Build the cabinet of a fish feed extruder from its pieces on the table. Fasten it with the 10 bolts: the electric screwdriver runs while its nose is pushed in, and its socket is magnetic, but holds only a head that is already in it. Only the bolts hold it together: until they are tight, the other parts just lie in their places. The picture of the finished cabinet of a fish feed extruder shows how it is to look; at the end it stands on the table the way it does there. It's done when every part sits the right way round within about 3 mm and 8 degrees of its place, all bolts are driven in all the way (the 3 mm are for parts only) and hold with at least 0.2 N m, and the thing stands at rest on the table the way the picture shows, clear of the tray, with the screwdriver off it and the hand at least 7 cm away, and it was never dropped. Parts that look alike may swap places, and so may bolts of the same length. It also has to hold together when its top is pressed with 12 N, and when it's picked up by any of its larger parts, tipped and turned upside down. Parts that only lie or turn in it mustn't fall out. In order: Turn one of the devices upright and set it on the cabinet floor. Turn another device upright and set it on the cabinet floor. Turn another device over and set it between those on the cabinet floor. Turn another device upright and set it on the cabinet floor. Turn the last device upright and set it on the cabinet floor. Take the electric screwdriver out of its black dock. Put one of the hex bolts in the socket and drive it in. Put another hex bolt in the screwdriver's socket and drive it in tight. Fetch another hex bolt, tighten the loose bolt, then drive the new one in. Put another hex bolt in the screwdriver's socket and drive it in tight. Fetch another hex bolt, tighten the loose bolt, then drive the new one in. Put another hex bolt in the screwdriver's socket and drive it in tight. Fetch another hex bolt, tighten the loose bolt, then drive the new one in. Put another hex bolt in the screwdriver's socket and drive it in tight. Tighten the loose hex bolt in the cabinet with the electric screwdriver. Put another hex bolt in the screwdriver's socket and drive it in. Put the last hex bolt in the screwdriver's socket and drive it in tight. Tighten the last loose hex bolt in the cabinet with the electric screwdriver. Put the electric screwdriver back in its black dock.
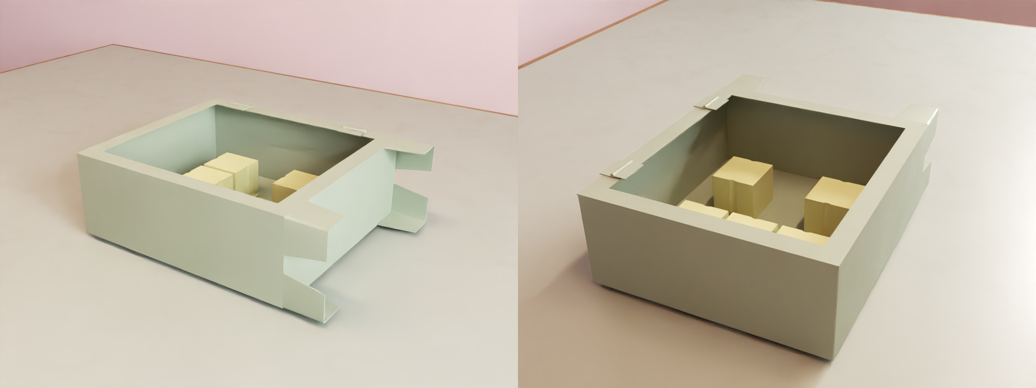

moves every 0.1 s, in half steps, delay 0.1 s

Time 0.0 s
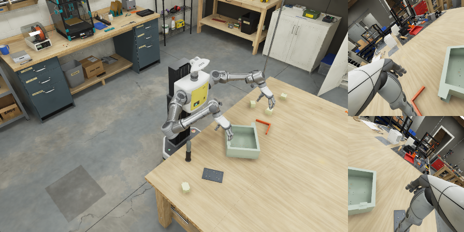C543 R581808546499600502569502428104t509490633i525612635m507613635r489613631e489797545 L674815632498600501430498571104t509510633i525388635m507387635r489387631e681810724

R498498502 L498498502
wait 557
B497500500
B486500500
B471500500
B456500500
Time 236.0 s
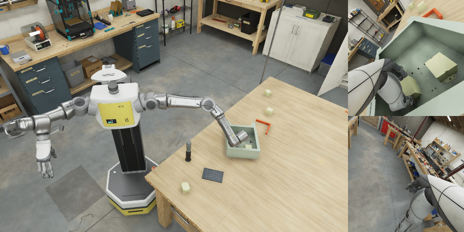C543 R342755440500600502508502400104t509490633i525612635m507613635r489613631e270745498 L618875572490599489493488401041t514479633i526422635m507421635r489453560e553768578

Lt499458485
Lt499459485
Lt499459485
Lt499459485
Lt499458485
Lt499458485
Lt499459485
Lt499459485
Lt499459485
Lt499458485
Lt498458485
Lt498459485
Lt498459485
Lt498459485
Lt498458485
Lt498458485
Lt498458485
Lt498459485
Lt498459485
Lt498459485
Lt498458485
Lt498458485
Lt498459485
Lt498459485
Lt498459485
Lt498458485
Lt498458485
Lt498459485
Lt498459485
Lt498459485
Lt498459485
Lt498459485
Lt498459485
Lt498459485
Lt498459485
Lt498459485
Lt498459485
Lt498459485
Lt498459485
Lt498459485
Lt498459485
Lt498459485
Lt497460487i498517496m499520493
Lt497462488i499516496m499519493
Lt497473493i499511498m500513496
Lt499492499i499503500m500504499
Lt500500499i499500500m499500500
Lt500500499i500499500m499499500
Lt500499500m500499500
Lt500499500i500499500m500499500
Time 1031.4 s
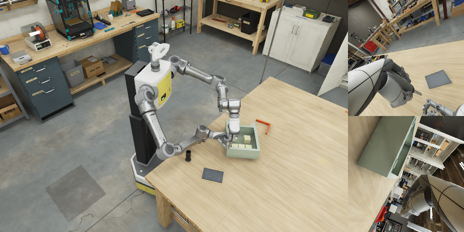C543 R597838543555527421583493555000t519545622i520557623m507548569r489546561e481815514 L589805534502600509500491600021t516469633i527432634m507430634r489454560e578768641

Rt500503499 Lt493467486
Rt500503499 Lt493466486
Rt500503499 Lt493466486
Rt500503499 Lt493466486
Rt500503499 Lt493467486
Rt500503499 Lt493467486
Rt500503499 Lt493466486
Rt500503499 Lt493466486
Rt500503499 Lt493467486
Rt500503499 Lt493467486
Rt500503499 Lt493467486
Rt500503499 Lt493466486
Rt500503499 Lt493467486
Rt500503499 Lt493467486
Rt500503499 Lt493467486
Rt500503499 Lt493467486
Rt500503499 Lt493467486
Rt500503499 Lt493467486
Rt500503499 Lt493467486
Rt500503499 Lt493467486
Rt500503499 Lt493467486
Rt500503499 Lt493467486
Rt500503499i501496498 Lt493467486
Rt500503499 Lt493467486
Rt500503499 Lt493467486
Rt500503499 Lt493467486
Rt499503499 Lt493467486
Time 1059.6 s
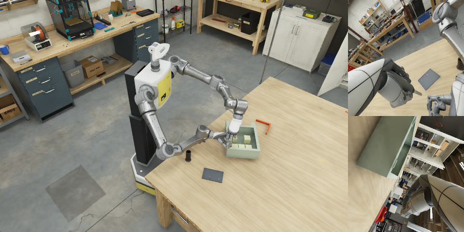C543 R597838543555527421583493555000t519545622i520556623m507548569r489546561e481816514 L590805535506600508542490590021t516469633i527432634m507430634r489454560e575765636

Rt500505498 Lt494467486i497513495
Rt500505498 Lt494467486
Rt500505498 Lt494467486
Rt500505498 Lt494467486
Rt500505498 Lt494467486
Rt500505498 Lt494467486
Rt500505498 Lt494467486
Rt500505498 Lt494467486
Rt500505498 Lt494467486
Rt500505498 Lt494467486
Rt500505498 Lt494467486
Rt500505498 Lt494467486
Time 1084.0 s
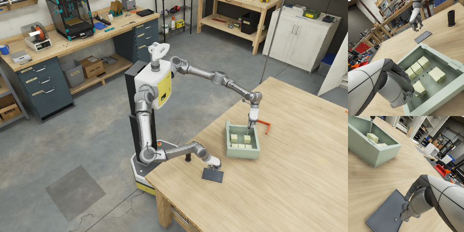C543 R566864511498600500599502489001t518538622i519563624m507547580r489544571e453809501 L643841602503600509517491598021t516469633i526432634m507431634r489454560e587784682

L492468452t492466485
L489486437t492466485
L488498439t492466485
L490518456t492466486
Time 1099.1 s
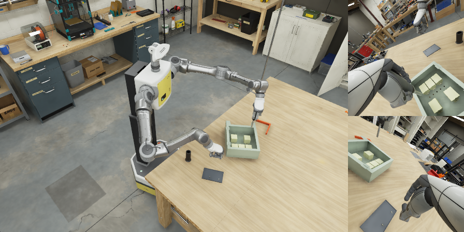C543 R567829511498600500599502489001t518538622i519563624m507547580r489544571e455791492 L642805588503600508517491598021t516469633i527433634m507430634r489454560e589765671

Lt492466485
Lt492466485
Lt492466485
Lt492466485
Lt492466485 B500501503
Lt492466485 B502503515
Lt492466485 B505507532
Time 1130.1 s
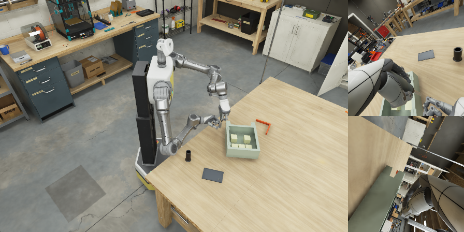C543 R588848603579527445559494581000t519545622i520556623m507548569r489546561e485838538 L584815594499600510476490597021t516469633i526432634m507430634r489454560e579782701

R497492466e495476470 L498496504500552500500t492466485
R497492470 L498496502500542500500t492466485
R497490482t502504498 L498494502498524500500t492466485e502486496
R496490494t502504498 Lt492466485
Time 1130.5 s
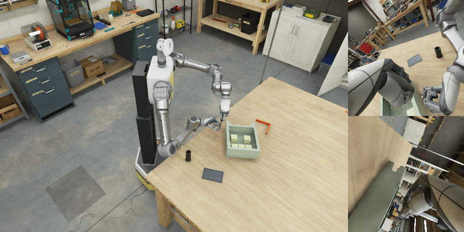C543 R587847596579527445559494581000t519545622i520556623m507548569r489546561e483833532 L584815595502600509511490599021t516469633i526432634m507430634r489454560e580779701

R496490502t502504498 Lt492466486
Rt502504499 Lt492466485
Rt502504499 Lt492466485
Rt502504498 Lt492466485
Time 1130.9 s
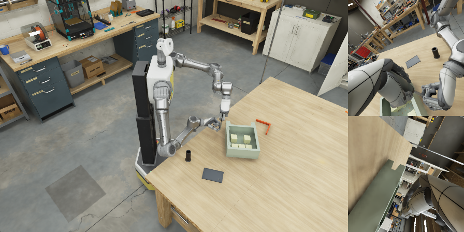C543 R587846595579527445559494581000t519545622i520556623m507548569r489546561e482832531 L584814595502600508515491599021t516469633i526432634m507430634r489454560e580778701

Rt502504498 Lt492466485
Rt502504498 Lt492466485
Rt502504498 Lt492466485
Rt502504498 Lt492466485
Rt502504498 Lt492466485
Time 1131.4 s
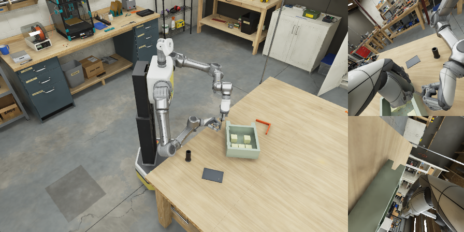C543 R587846595579527445559494581000t519545622i520556623m507548569r489546561e482832531 L584814595502600509515491599021t516469633i526432634m507430634r489454560e580778701

Rt502504499 Lt492466485
Rt502504499 Lt492466485
Rt502504498 Lt492466485
Rt502504498 Lt492466485
Rt502504498 Lt492466485
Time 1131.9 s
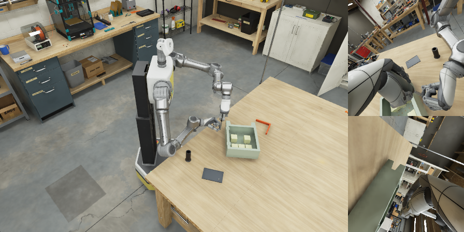C543 R587846595579527445559494581000t519545622i520556623m507548569r489546561e482832531 L584815595502600509515491599021t516469633i526432634m507430634r489454560e580778701

Rt502504498 Lt492466485
Rt502504498 Lt492466485
Rt502504498 Lt492466485
Rt502504499 Lt492466485
Rt502504499 Lt492466485
Rt502504498 Lt492466485
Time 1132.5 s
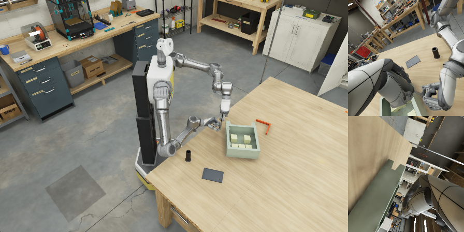C543 R587846595579527445559494581000t519545622i520556623m507548569r489546561e482832531 L584815595502600509515491599021t516469633i526432634m507430634r489454560e580778701

Rt502504498 Lt492466485
Rt502504498 Lt492466485
Rt502504498 Lt492466485
Rt502504498 Lt492466485
Rt502504498 Lt492466485
R498496502t502504499 Lt492466485
R498492500t502504499 Lt492466485
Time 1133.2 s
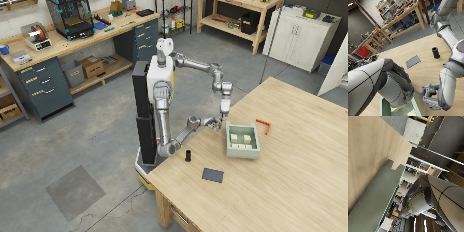C543 R587846595579527445559494581000t519545622i520556623m507548569r489546561e482832531 L584815595502600509515491599021t516469633i526432634m507430634r489454560e580778701

R500490500t502504498 Lt492466485
Rt502504498 Lt492466485
R500494502t502504498 Lt492466485
R498494504t502504498 Lt492466485
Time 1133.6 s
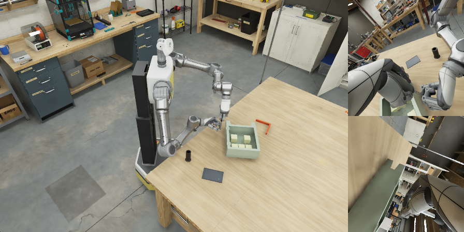C543 R587845594579527445559494581000t519545622i520556623m507548569r489546561e483832531 L584815595502600509515491599021t516469633i526432634m507430634r489454560e580778701

R496496506t502504498 Lt492466485
R494496504t502504498 Lt492466485
R494496502t502504498 Lt492466485
R496496500t502504498 Lt492466485
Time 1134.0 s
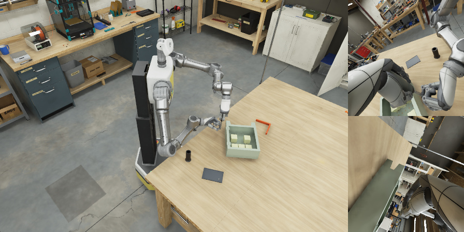C543 R587844595579527445559494581000t519545622i520556623m507548569r489546561e483832531 L584814595502600509515491599021t516469633i526432634m507430634r489454560e580778701

R498496498t502504498 L498498502t492466485
R502496500t502504498 Lt492466485
Rt502504499 Lt492466485
R502498506t502504499 Lt492466485
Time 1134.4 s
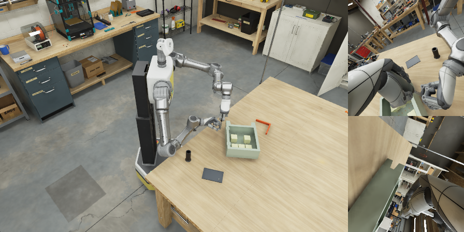C543 R587844594579527445559494581000t519544622i520556623m507548569r489546561e483832531 L584815595502600509515491599021t516469633i526432634m507430634r489454560e580778701

R498498506t502504499 Lt492466485
R494496506t502504498 Lt492466485
R494496502t502504498 Lt492466485
R494496500t502504498 Lt492465485
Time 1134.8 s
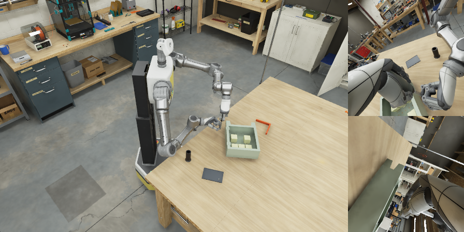C543 R587844595579527444559494581000t519544622i520556623m507548569r489546561e483832531 L584815595502600509515491599021t516469633i526432634m507431634r489454560e580778701

R496496500t502504498 Lt492466485
R500496500t502504498 Lt492466485
R502496502t502504498 Lt492466485
R502496506t502504498 Lt492466485
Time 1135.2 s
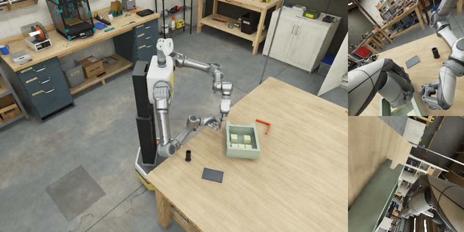C543 R587844594579527445559494581000t519544622i520556623m507548569r489546561e483832531 L584814595502600509515491599021t516469633i526432634m507430634r489454560e580778701

R498498508t502504499 Lt492466485
R494498506t502504499 Lt492465485
R494498502t502504499 Lt492465485
R496496500t503505498i501495497 Lt492465485
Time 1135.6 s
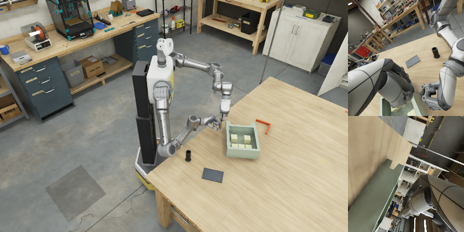C543 R587844595579527444559494581000t519544622i520556623m507548569r489546561e483832531 L584815595502600509515491599021t516469633i526432634m507431634r489454560e580778701

R498496500t503505498 Lt492466485
Rt503505498 Lt492466485
Rt502505498 Lt492466485
R498496502t502505498 Lt492466485
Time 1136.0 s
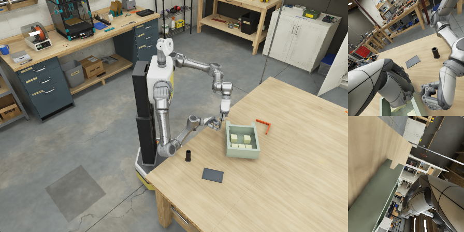C543 R587844594579527445559494581000t519544622i520556623m507548569r489546561e483832531 L584814595502600509515491599021t516469633i526432634m507430634r489454560e580778701

Rt502505498 Lt492466485
Rt502505498 Lt492466485
R498500502t502505498 Lt492466485
R498508504t502505498 Lt492466485
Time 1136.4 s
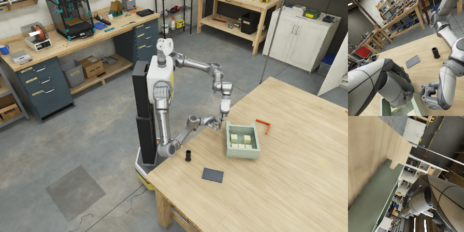C543 R587843594579527445559494581000t519545622i520556623m507548569r489546561e483832531 L584814595502600509515491599021t516469633i526432634m507430634r489454560e580778701

R498514504t502505498 Lt492466485
R498518502t502505498 Lt492466485
R498514502t502505498e504502500 Lt492466485
R498508502i500497499 Lt492466485
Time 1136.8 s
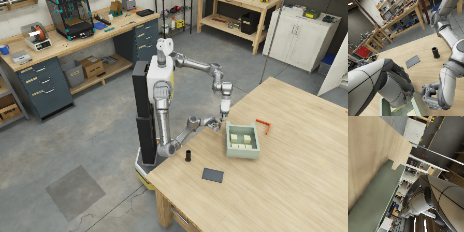C543 R587846594579527444559494581000t519546622i520555622m507548569r489546561e482833532 L584815595502600509515491599021t516469633i526432634m507430634r489454560e580778701

Lt492466485
R498496502 Lt492466485
Rt500505498 Lt492466485
Rt500505498 Lt492466485
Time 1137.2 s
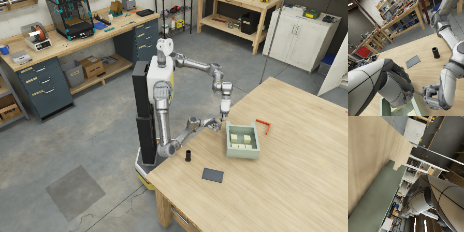C543 R587847594579527445559494581000t519546622i520555623m507548569r489546561e482833531 L584815595502600509515491599021t516469633i526432634m507430634r489454560e580778701

Rt500505498 Lt492466485
Rt500505498 Lt492466485
Rt500505498 Lt492466485
Rt500505498 Lt492466485
R498498504t500505498 Lt492466485
R500500510t500505498 Lt492466485
R501502520t500505498 Lt492466485
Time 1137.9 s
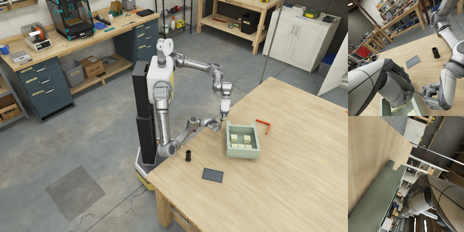C543 R587847595579527445559494581000t519546622i520555623m507548569r489546561e482833531 L584815595502600509515491599021t516469633i526432634m507430634r489454560e580778701

R503504532t500505498 Lt492466485
R502504542i501496498 Lt492466485i498512496
R502502542 Lt492466485
R503500536t500505498 Lt492466485
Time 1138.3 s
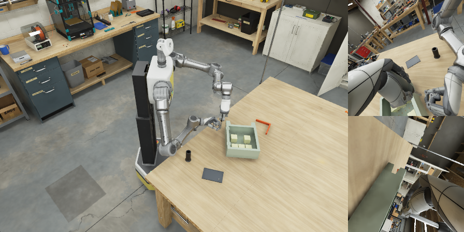C543 R588848600579527444559494581000t519546622i520555623m507548569r489546561e484836536 L584815595502600509515491599021t516469633i527432634m507430634r489454560e580778701

R499500522t500505498 Lt492466485
R498498510t500505498 Lt492466485
Rt500505498 Lt492466485
R498498502t500505498 Lt492466485
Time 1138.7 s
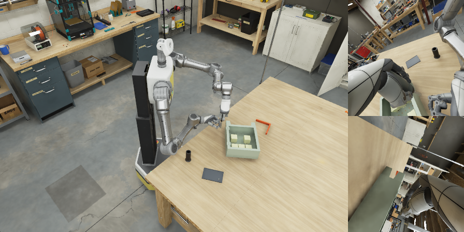C543 R588848605579527444559494581000t519546622i520555623m507548569r489546561e486839540 L584815595502600509515491599021t516469633i527433634m507430634r489454560e580778701

Rt500505498 Lt492466485
Rt500505498 Lt492466485
Rt500505498 Lt492466485
Rt500505498 Lt492466485
Rt500505498 Lt492466485
Rt500505498 Lt492466485
Rt500505498 Lt492466485
Rt500505498 Lt492466485
Rt500505498 Lt492466485
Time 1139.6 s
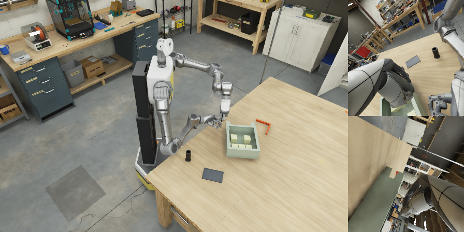C543 R588849605579527445559494581000t519546622i520555623m507548569r489546561e486839540 L584815595502600509515491599021t516469633i527433634m507430634r489454560e580778701

Rt500505498 Lt492466485
Rt500505498 Lt492466485
Rt500505498 Lt492466485
Rt500505498 Lt492466485
Rt500505498 Lt492466485
Rt500505498 Lt492466485
Rt500505498 Lt492466485
Rt500505498 Lt492466486
Rt500505498 Lt492466486
Rt500505498 Lt492466485
Rt500505498 Lt492466485
Rt500505498 Lt492466485
Rt500505498 Lt492466486
Rt500505498 Lt492466486
Rt500505498 Lt492466485
Rt500505498 Lt492466485
Rt500505498 Lt492466486
